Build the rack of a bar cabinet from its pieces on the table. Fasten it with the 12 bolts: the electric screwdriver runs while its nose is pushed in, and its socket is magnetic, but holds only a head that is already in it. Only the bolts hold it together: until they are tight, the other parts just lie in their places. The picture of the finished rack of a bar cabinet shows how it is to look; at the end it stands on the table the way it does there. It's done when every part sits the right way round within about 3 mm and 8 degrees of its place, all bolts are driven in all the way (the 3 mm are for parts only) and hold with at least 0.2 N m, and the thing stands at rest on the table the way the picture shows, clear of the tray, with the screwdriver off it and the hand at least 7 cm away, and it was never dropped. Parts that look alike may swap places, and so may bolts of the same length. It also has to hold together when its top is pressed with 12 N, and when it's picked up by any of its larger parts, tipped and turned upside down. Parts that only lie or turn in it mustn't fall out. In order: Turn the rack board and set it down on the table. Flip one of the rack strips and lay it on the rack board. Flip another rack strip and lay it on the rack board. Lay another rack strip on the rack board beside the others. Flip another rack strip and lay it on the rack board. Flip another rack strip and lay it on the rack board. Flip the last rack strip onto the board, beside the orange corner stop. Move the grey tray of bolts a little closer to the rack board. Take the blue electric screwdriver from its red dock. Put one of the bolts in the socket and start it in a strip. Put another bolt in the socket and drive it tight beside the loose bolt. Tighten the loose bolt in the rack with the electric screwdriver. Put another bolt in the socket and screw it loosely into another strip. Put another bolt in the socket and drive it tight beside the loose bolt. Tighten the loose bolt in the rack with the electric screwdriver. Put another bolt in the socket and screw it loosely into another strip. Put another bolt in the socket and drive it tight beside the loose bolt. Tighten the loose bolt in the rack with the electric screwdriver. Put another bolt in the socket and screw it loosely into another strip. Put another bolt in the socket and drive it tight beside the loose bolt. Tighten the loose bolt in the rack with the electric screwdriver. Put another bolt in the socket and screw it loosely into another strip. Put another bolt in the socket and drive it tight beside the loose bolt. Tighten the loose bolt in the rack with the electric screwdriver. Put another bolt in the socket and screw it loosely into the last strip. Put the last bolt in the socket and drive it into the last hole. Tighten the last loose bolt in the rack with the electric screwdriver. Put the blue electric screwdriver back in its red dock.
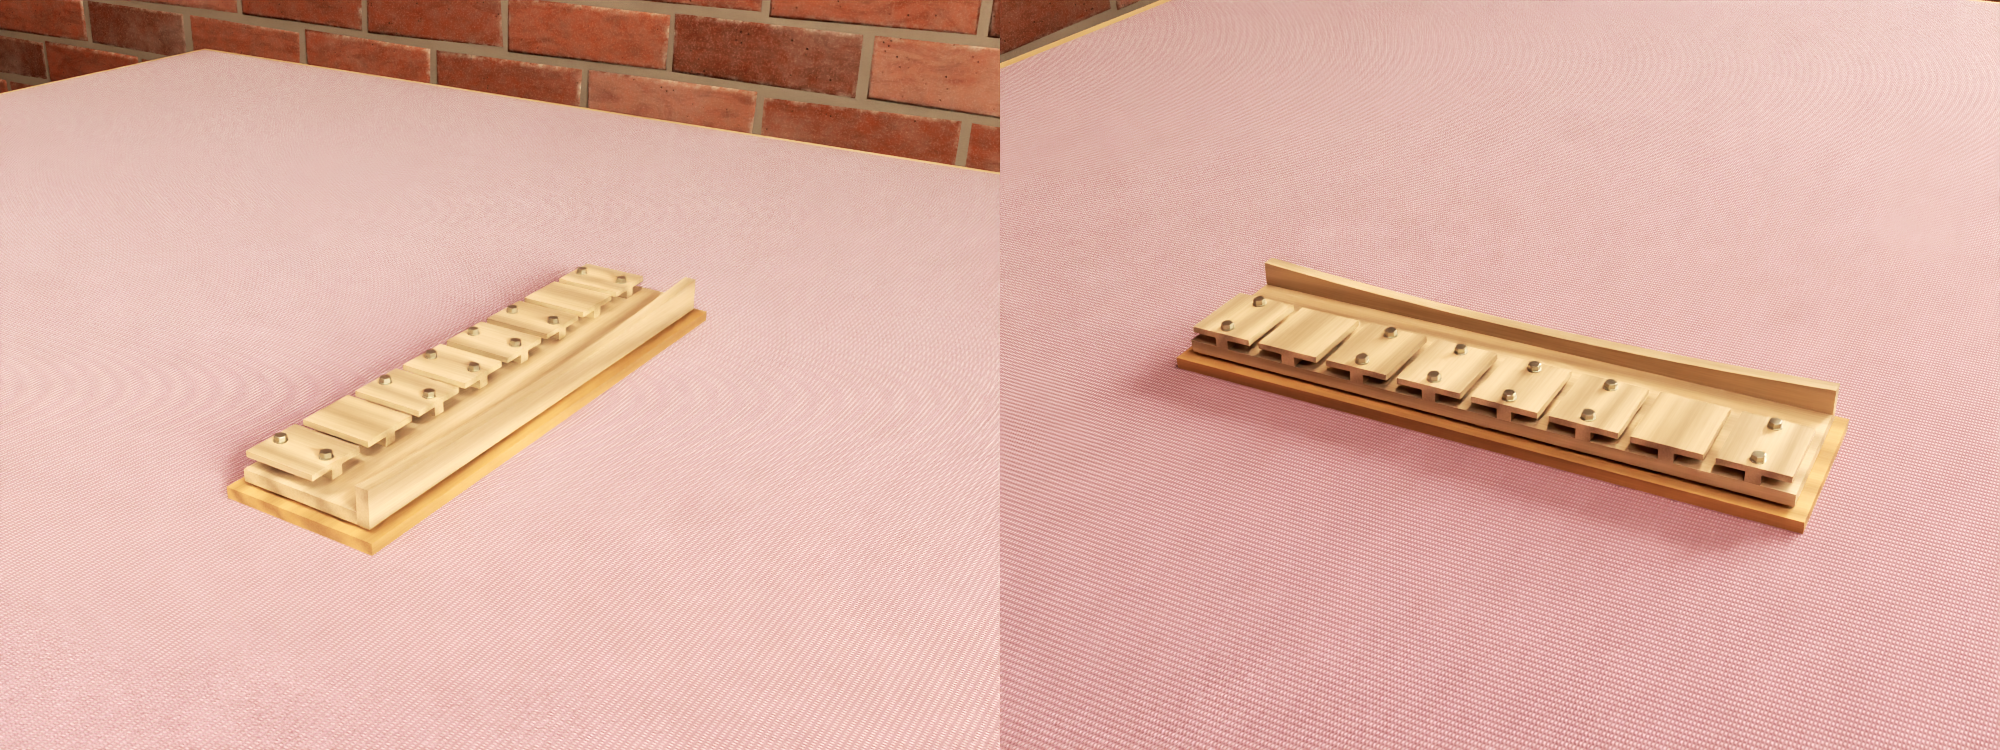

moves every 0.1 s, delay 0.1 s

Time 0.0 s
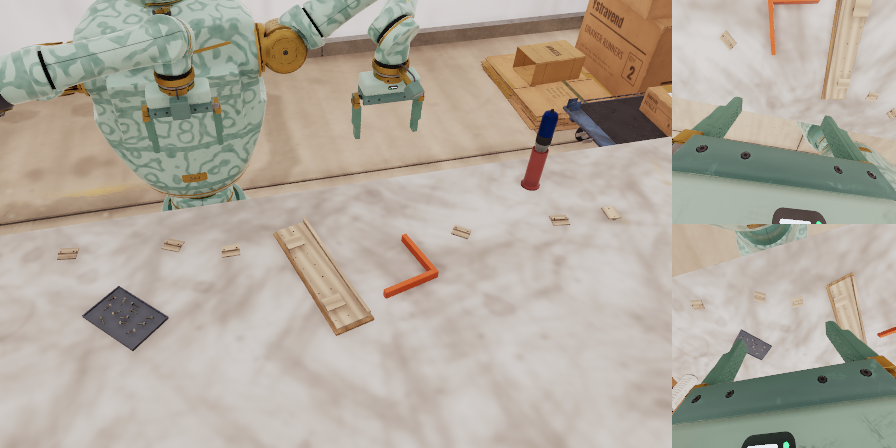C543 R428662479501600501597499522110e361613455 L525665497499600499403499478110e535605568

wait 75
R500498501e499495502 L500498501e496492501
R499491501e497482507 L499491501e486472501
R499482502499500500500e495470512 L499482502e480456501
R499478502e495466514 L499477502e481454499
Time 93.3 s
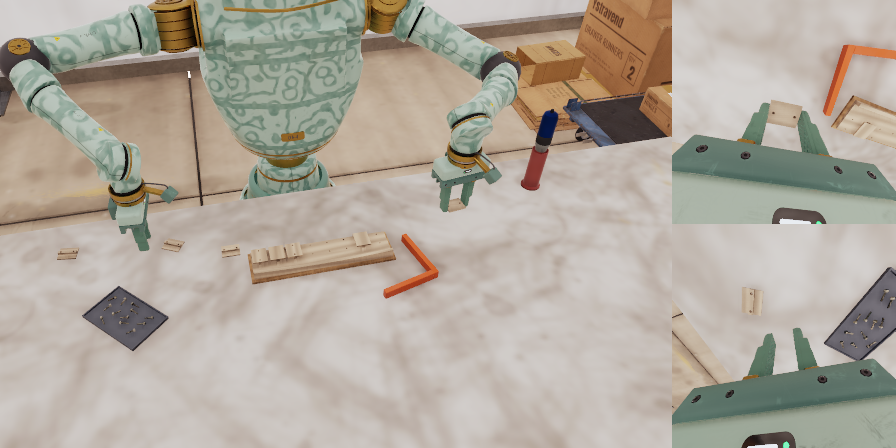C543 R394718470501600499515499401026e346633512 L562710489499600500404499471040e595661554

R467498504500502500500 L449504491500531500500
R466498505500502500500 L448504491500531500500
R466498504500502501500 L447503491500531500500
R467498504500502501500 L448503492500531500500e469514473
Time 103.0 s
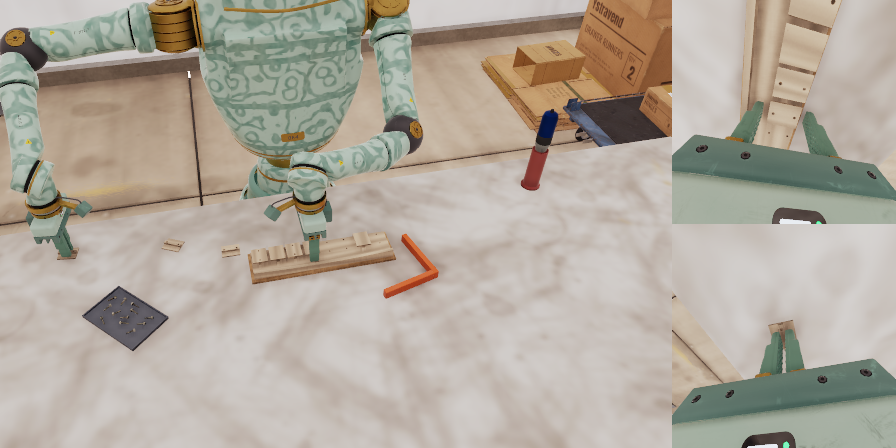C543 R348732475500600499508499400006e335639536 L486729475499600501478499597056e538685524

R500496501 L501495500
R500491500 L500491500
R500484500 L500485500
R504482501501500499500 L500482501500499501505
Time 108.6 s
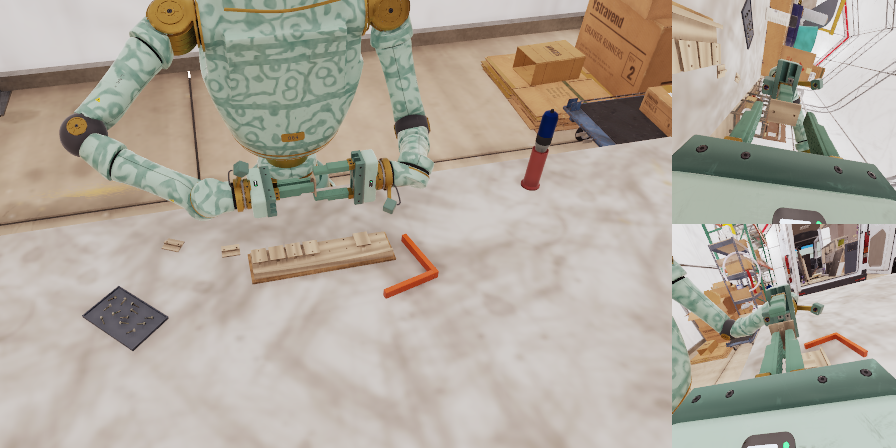C543 R488689484598500521521501402006e370666497 L487688484403499477501400500058e549708565

L500500500500500500460
L500500500500500500460
L500499501500500500460
L500499501500500500490
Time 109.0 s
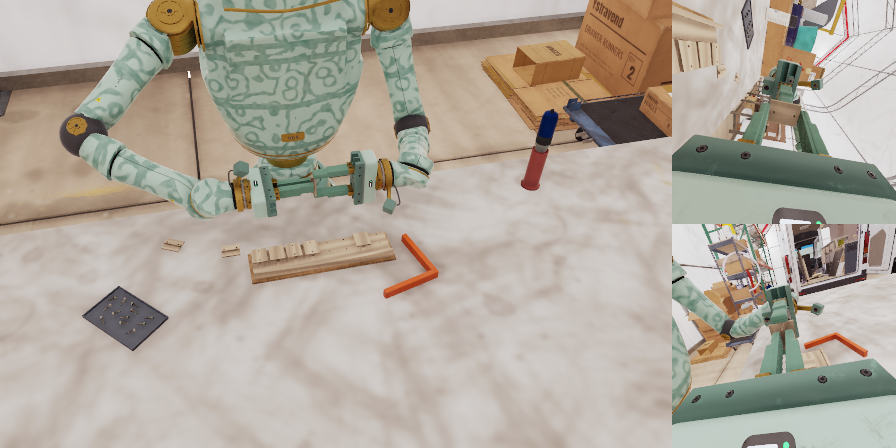C543 R488689484598500521521501402006e370666497 L487688484403499477501400500040e549708565

L500500501500500500490
L500500500500500500490
hold
R500499500
L500499501
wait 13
R500500500500500500520
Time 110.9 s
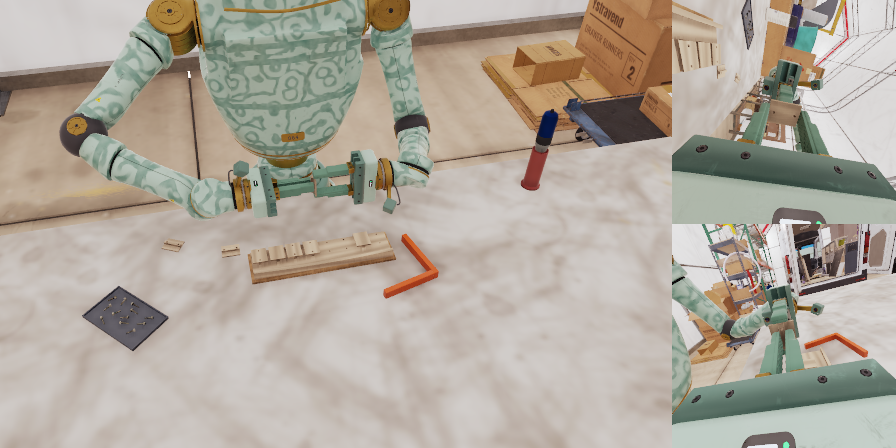C543 R488689484598500521521501402006e370666497 L487688484403499477501400500040e549708565

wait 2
R500499501
hold
R498499500
R495500500
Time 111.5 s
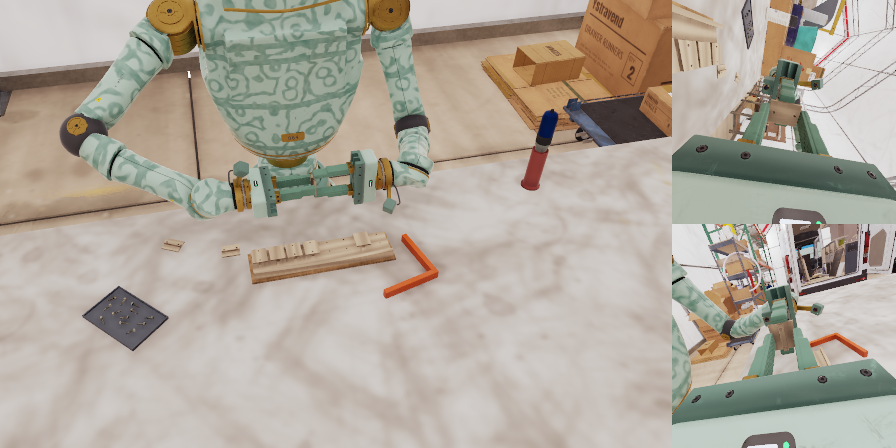C543 R489689484598500521521501402026e370666497 L487688484403499477501400500040e549708565

R490500499 L501500501
R485500497e490493503 L504500501
R480502496 L504501501497500497500
R478507497 L501504500494500491500e502498497
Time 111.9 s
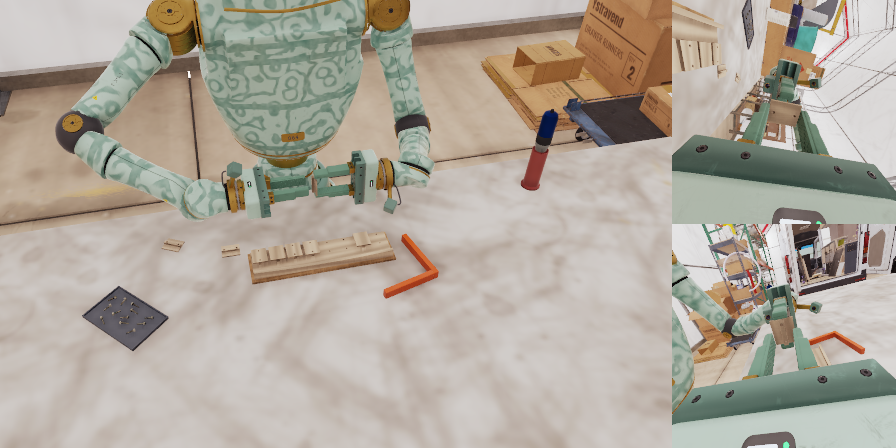C543 R484689484598500521521501402026e367665498 L488688484403499477501400500040e550708566

R470514497 L499508498490501484500
R461520496 L498512497487503478500
R463521496498500506500 L499514497485504475500
R474517497497500515500 L500514496485506474500
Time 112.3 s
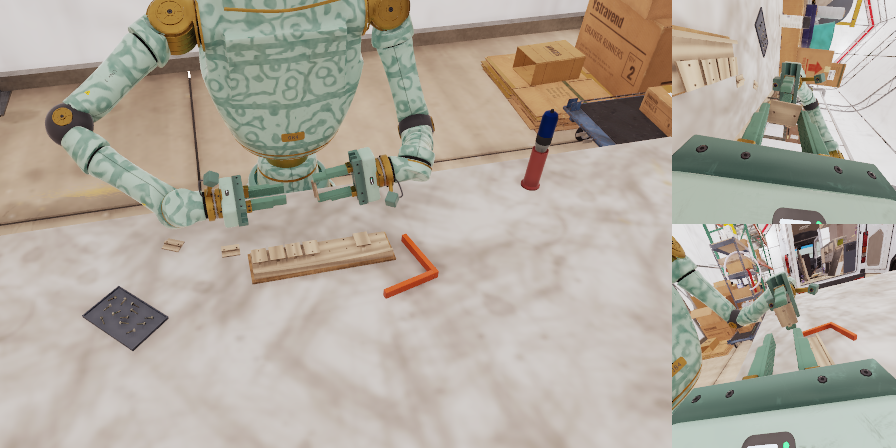C543 R471694482598500521521501402026e361664504 L488692484404517478480403514040e552706563

R484514500496499521500 L501513496485508474500e508490480
R487513499495499524500 L502513496486509474500
R486512498494500525500 L501513497487511474500
R486511498494500525500e499463491 L502512497488512475500
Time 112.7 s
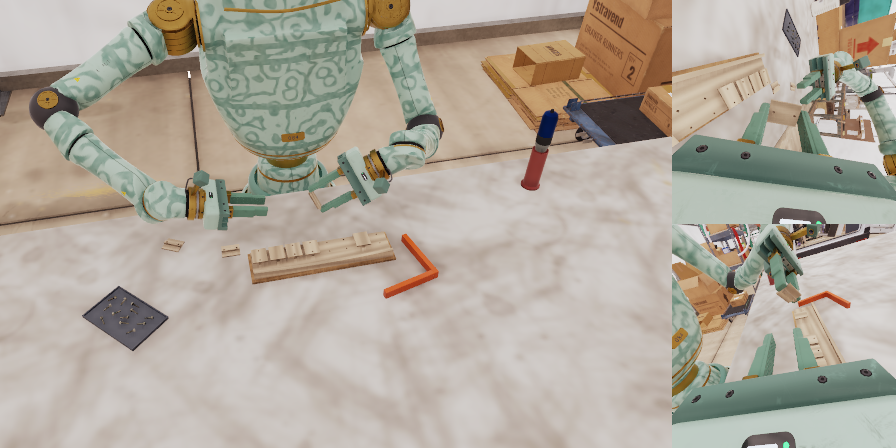C543 R462702481594528521521501402026e355654504 L488698482414548481448424539040e556702554

R486511499495500525500 L502512497488514475500
R485511498495500525500 L503512497489515475500
R485510498495500526500 L503512497491517475500e498483474
R484509498495500526500e515466487 L503511497493518476500
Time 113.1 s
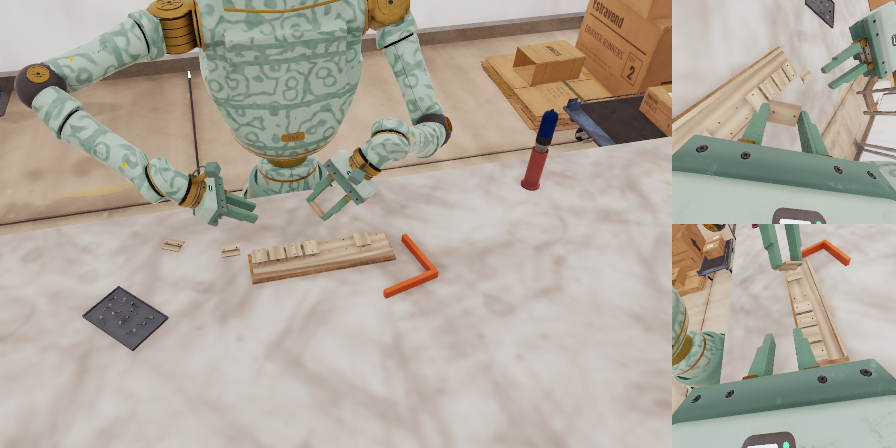C543 R456707480577561517521501402026e356639500 L489704480434574485436455562040e559695544

R484509498495500526500e515475489 L503511498494518477500
R484509498494501525500e517481488 L503511498495519477500
R484509498494501526500e519484487 L503510498497520476500e490480473
R483510498495500526500e521490487 L504510497499520477500
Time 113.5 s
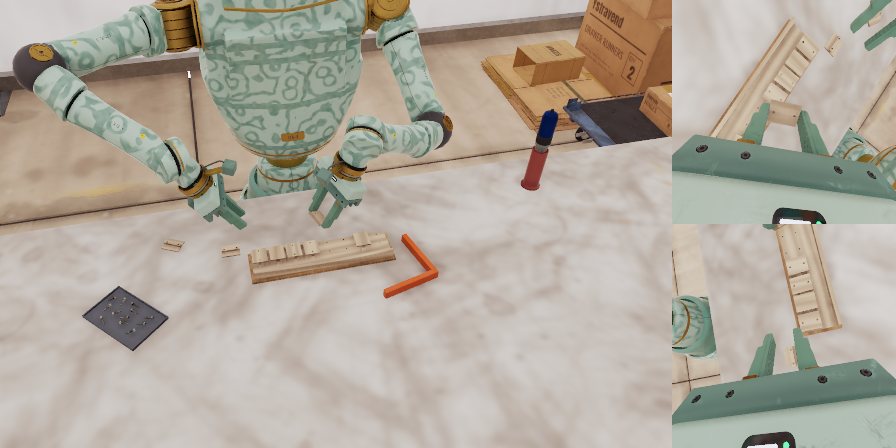C543 R448711479549586510520500402026e362627495 L490710479461592492446484583040e556688532

R483508498494500526500e524493486 L504508498500521478500
R483509499494501526500e526498485 L504510500502522478500
R484511498496501521500e520504488 L502515498502516484500
R484516498497500514500e510511493 L500523496501507493500
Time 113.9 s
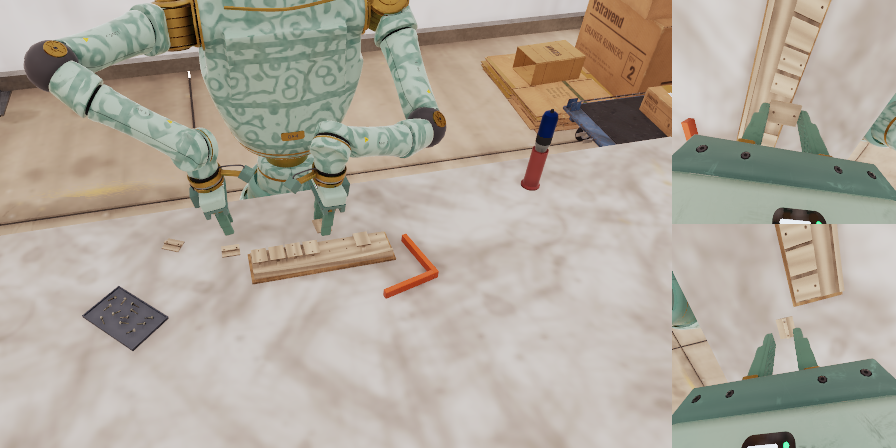C543 R440715478514599502519499402026e371624490 L493714478493600500472498596040e549679523

R487517500498500508500 L498524497500502498500
R494514500 L499517499
R499510501 L499509501
hold
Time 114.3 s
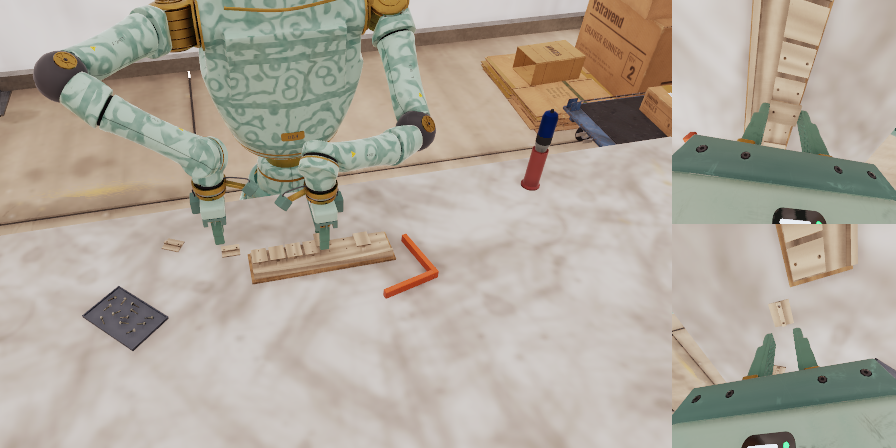C543 R435721477500600498519498402026e374628488 L492723477500600502479498598040e544682524

L500500500
hold
hold
hold
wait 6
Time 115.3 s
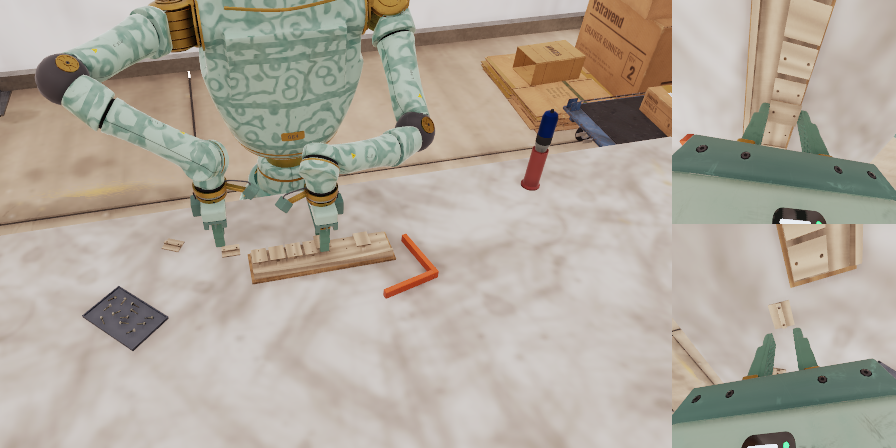C543 R435723477500600499519499402026e375629487 L492724477499600501478499598040e544683524

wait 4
R505502501500499500500 L502500501
R513506503500498500500 L506502502
R514512504500498500500 L508505502
R508520503 L507507502
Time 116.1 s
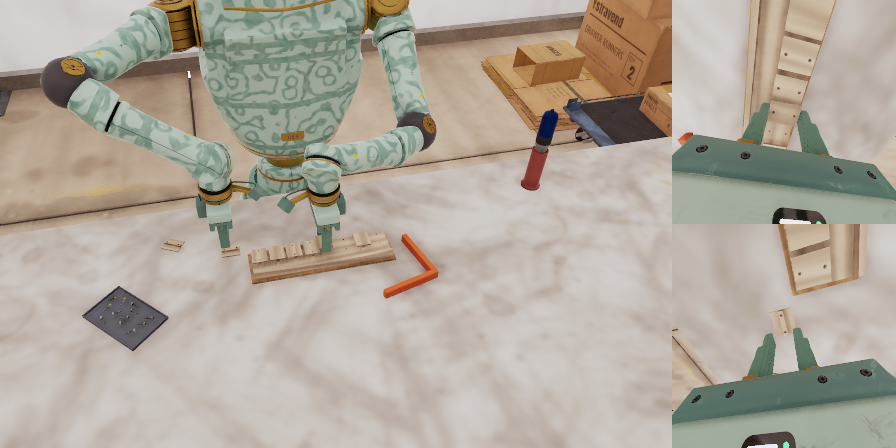C543 R438725477500600499520499402026e377630486 L494725477499600501478499598040e545683525

R502520501 L504507501
R500512500 L501506501
R500505500500500500500 L500504501
hold
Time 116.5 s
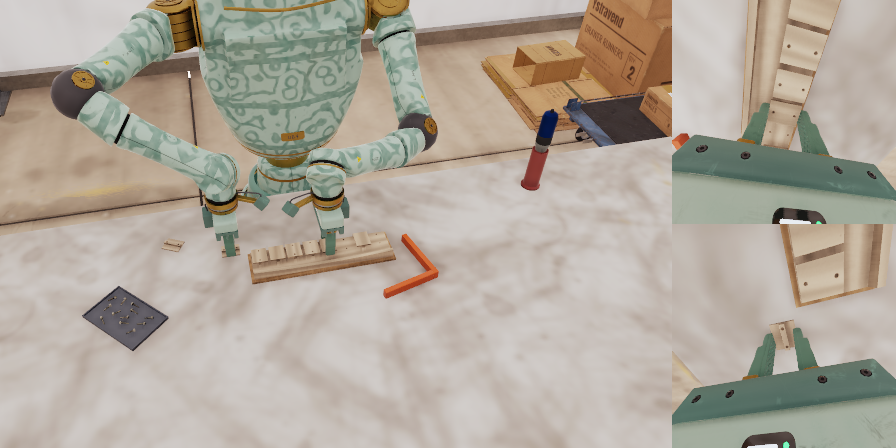C543 R439732478500600499521499402026e381635484 L496728477499600501478499598040e546685527

hold
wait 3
L500501501
L501500502
hold
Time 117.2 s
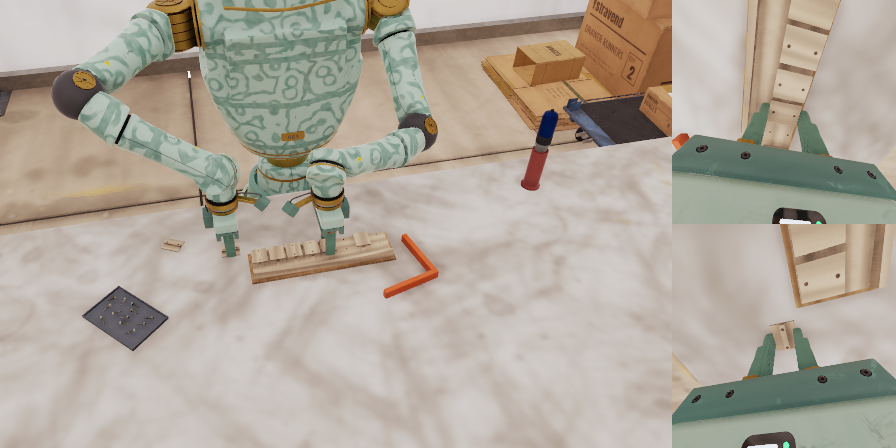C543 R439732478500600499521499402026e381635484 L496728477499600501478499598040e546685527

hold
hold
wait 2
R500499501500500500474 L500500501500499500516
hold
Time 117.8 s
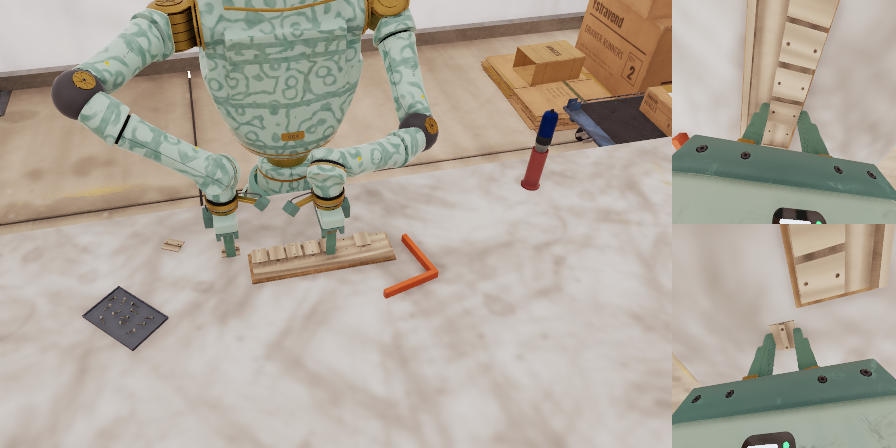C543 R439732478500600499521499402026e381635484 L496728478499600501478499598040e547685527

L500500500500500500500
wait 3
R500500500
hold
hold
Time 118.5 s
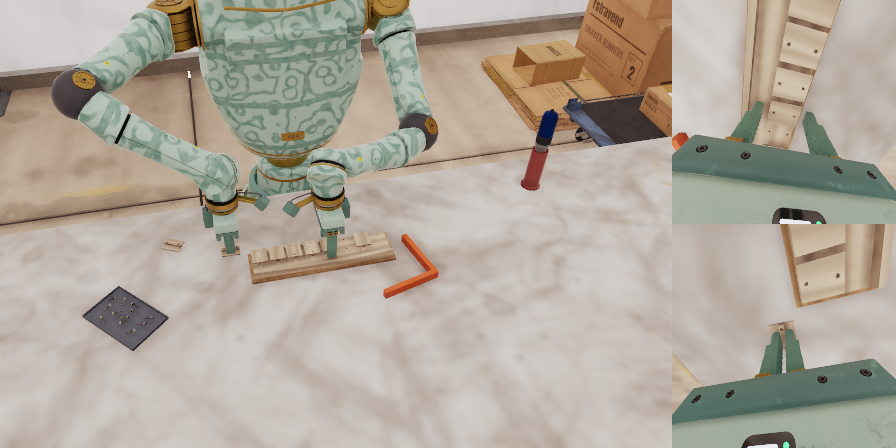C543 R439732478500600499521499402007e381635484 L496728478499600501478499597056e547685527

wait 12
R500499501 L500499501
R500496501 L500496501
R500491500 L500491500
R501483500 L500484500
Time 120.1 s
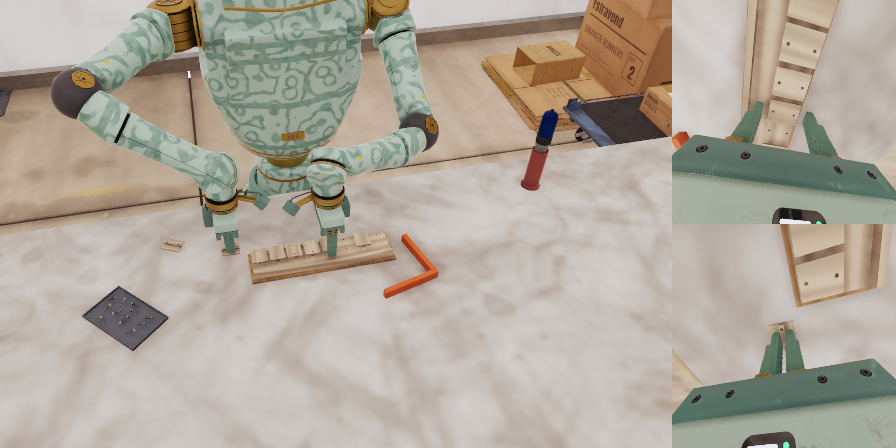C543 R439731478500600499521499402007e381635484 L496727478499600501478499597056e547684527

R503480501501501499500 L500482501500500501505
R507485501502505495500 L500486502499500506500e508502502
R512490503503510490500 L501491503497500512500
R519489503505516485500 L500491504496500517497
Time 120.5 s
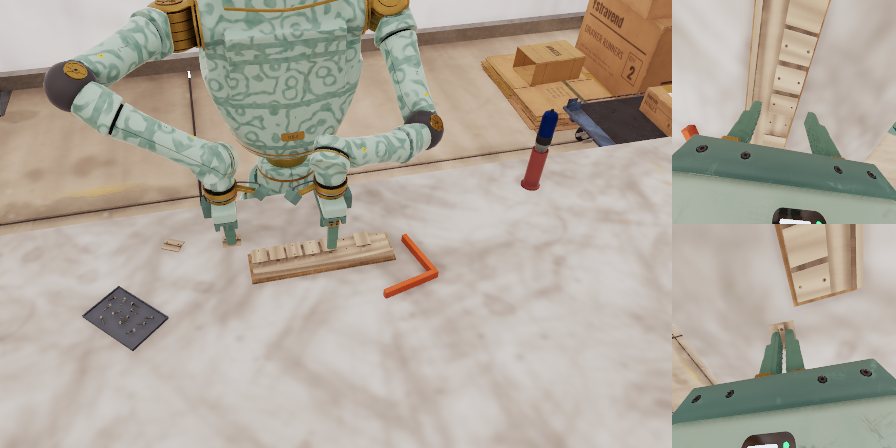C543 R442724478505600501515500401007e378631485 L496721478493600500478499598061e549682525

R524486504508520481500 L500487505495500521500
R524484505510521479500 L501486505495500523500
R524484504512521480500 L501486505495500523500e511520530
R524484504514520480500 L501486505495500523500
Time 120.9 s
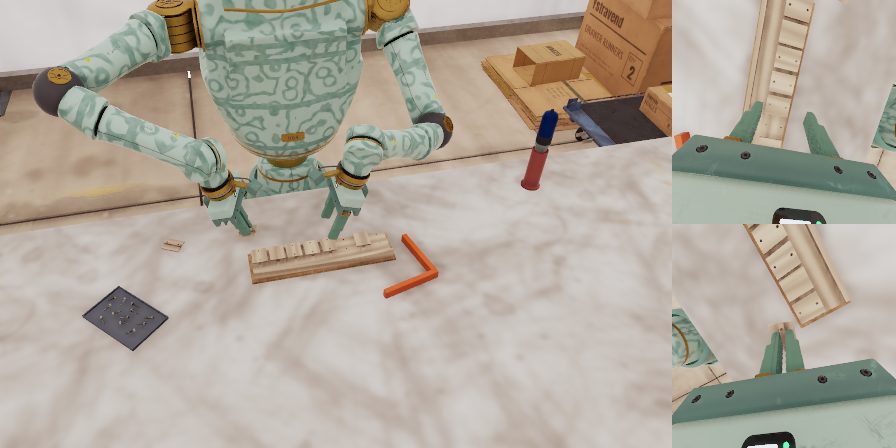C543 R452718480533594507488512401007e370637490 L496715480463593493478499598058e557689535

R524484504515519480500 L501486504495500523500
R524483504516519481500 L501485504495500523500
R524482504518518481500 L501484504494500524500
R523481504519516481500 L502484505494500524500e495517528
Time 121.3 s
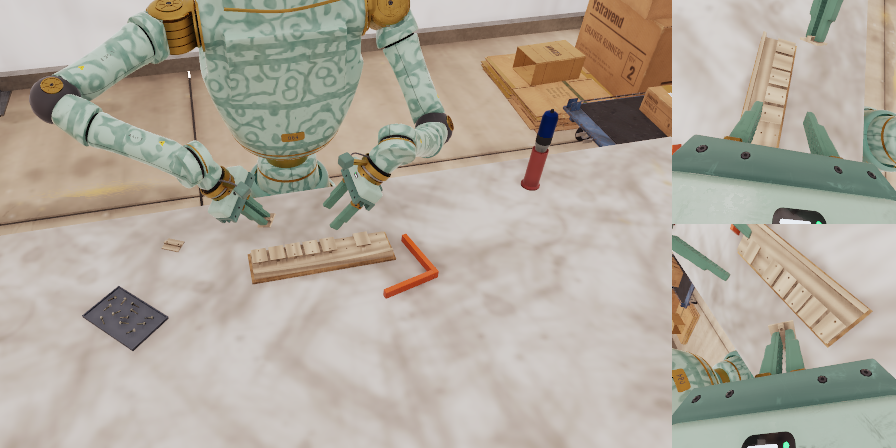C543 R461712481557581513470536412007e364644494 L496710481437577487478499598058e560697548

R523482504520515481500 L502484505495500523500
R523482504522514482500 L502483504495500524500
R523482503523512482500 L503483504495500524500
R522481503523510482500 L503483505495500523500e486511519
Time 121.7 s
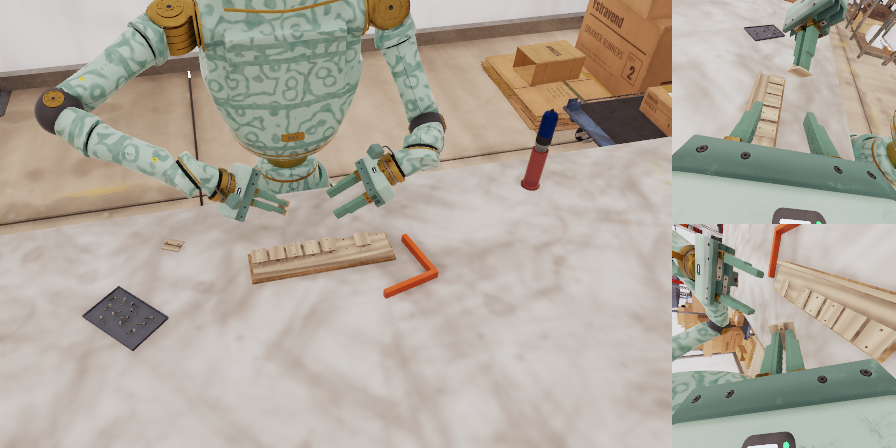C543 R473702483582554519466572439007e362652497 L497701483413545481478500598058e558703559

R522481503524509483500 L503482506494500523500
R521481504525508483500 L503482506494500524500
R521482504525506483500 L501482506495500522500
R519484503523504485500 L494482504497500515500
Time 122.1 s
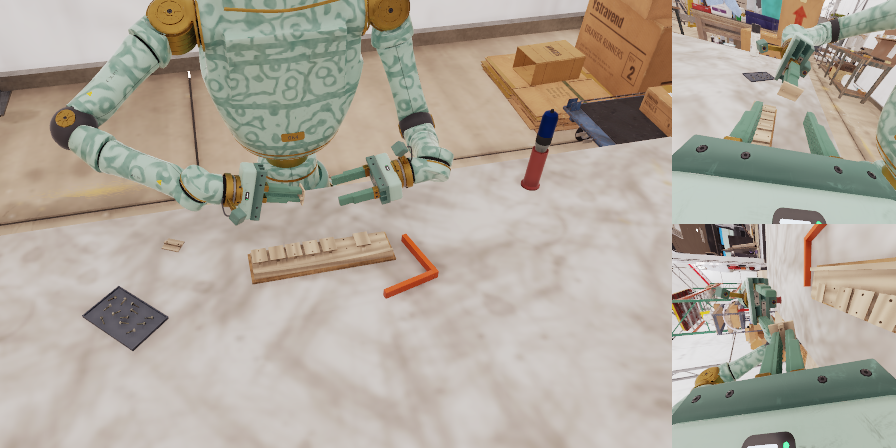C543 R482695484593528522479593469007e365664500 L499694485404515478478501598058e552707567

R515486503519502487500 L489485501498500508500
R510490502513501491500 L487491499499501504500
R506494501508501495500 L488497499
R503498501
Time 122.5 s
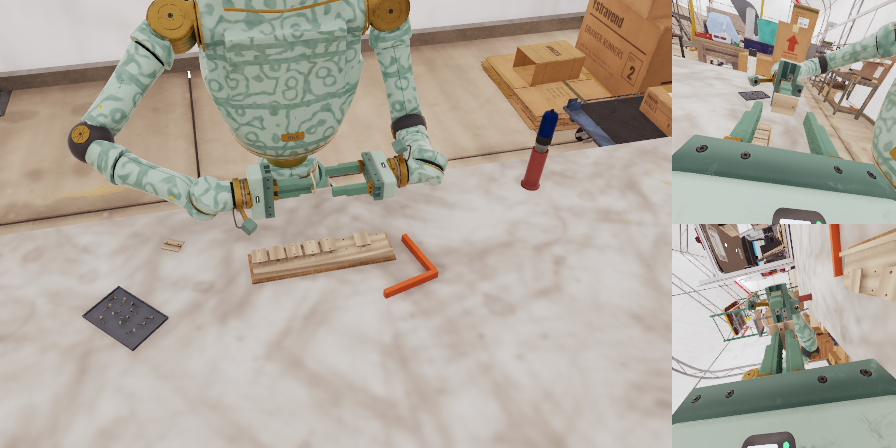C543 R488688485597503523497600499007e370675503 L494688486402499479479500598058e547709567

R501499501
hold
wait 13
L499500500
L495500499501500500500e493502499
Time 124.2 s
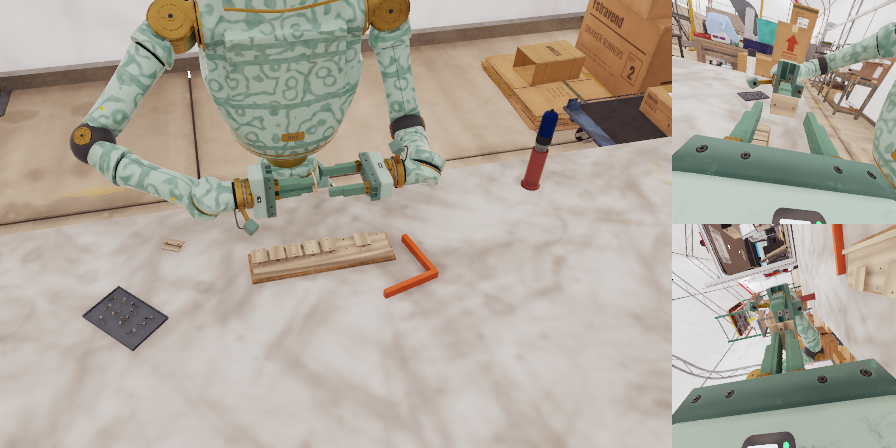C543 R489688485597502523498600500007e370676503 L493688486402499479479500598058e546709567

L490501498502500501500
L486501498
L486500498
L490499499
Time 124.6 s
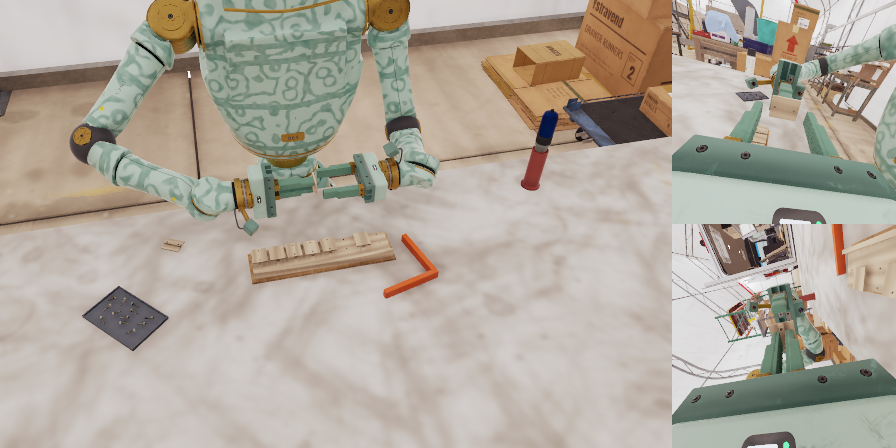C543 R489688485597502523498600500007e370676503 L490689485402499479479498598058e543710566

L495499499
hold
hold
L500500501500500500460
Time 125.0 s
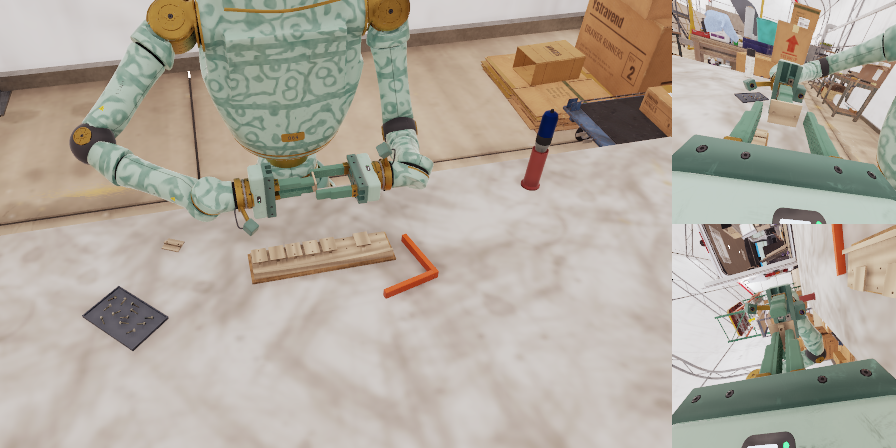C543 R489688485597502523498600500007e370676503 L487689484402499479479498598058e541710565

L500500501500500500460
L500500500500500500460
L500499500500500500490
L500499500500500500490
L500499501500500500490
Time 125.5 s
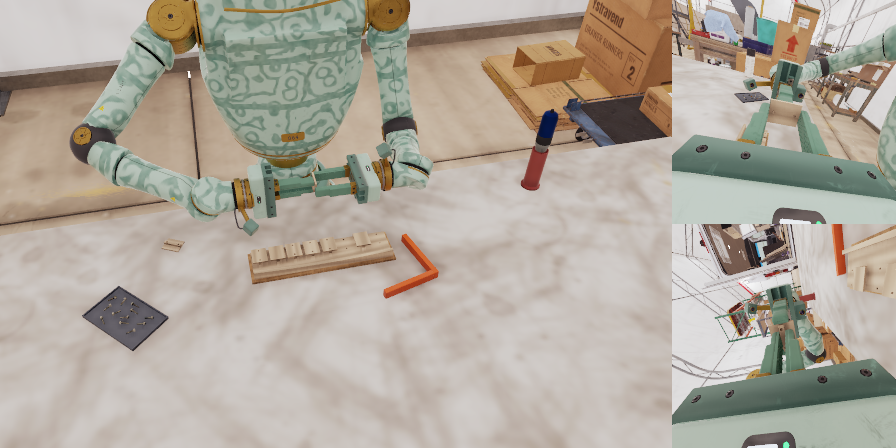C543 R489688485597502523498600500007e370676503 L487689484402499479479498598040e541710565

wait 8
R500500500500500499519
hold
R500500501500500500500
L500500500
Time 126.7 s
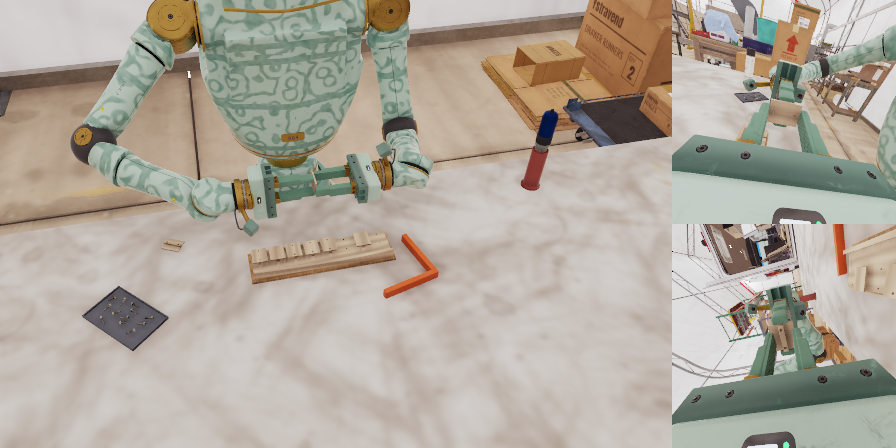C543 R489688485597501523499600500024e370676503 L487689484402499479479498598040e541710566

R499499500
R495499499
R490499498
R485499498 L502499501
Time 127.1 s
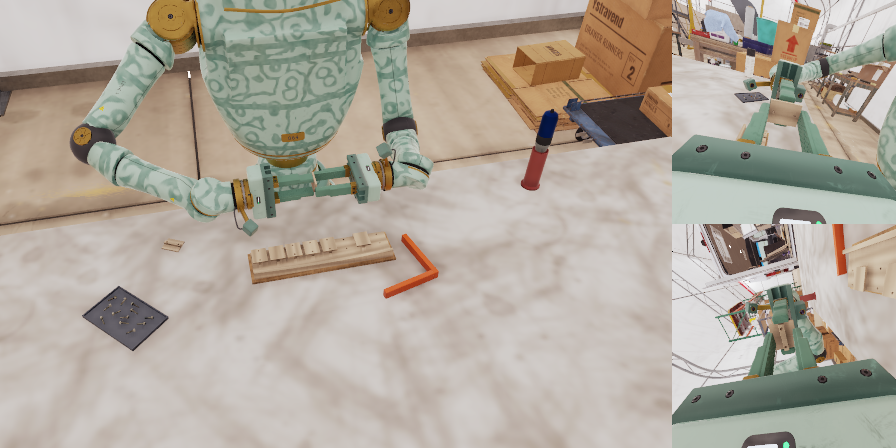C543 R488688485597501523499600500026e370676504 L487689484402499479479498598040e541710565

R483501497498500502500 L504501501501499498500
R482504498494499505500 L504504500502499493500
R479508500490499510500 L503508499502500488500
R471512501484498515500 L503512498504501482500
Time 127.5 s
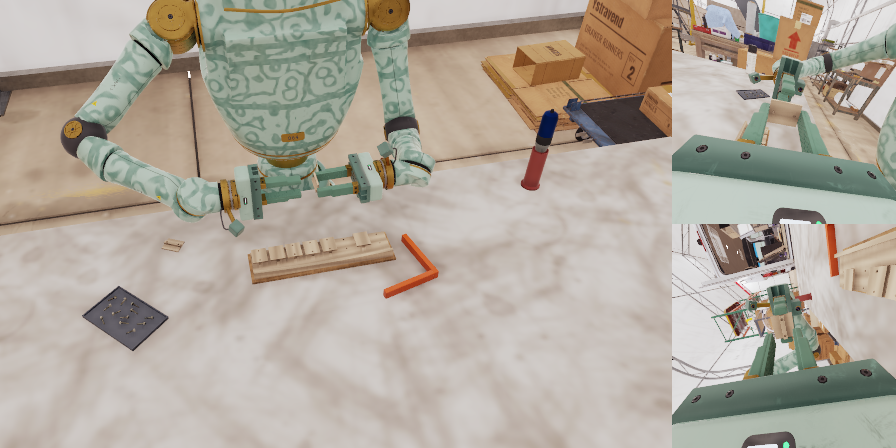C543 R481689484597505523495600496026e365673505 L488690484403504478478498597040e543710566

R465514501481497518500 L504514498505500478500e521490485
R462515501480495520500 L505515497505500476500
R462514502480494520500 L505515497505500476500
R461514502481493520500 L506515497505500476500
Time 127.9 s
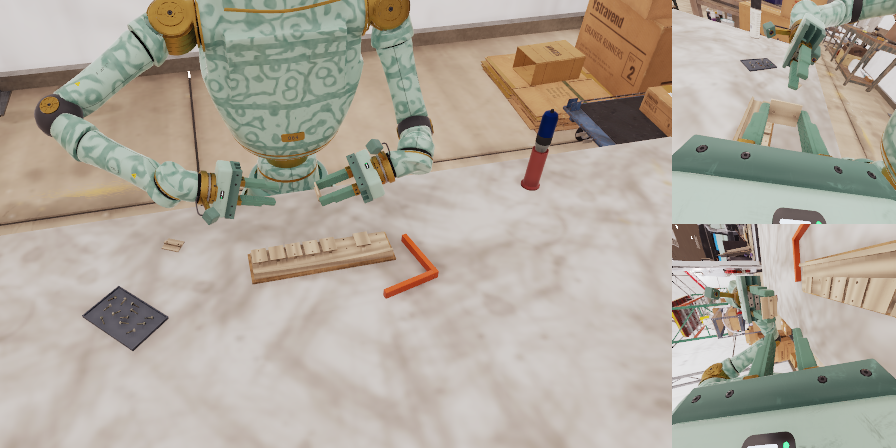C543 R467695484591535521472591470026e355659507 L490696483408534480478498598040e552706560

R460515501481491521500 L506514498505501476500e514483477
R460515501482490521500 L506513498505501476500
R459514501483489521500 L507514497505500476500
R460513501485488521500 L507514498505500477500
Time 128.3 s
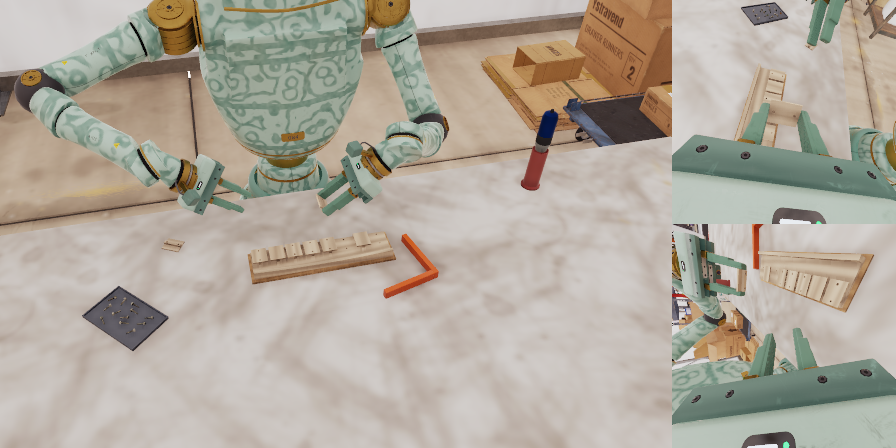C543 R449702484574566516453567443026e348648511 L492703482426566484478499598040e559698550

R459513500485487522500 L507512498505500477500
R458514500486486522500 L508512498506500476500e501479471
R457514500487486522500e496489504 L509512498506501476500
R456514501489485523500 L508511498505501476500
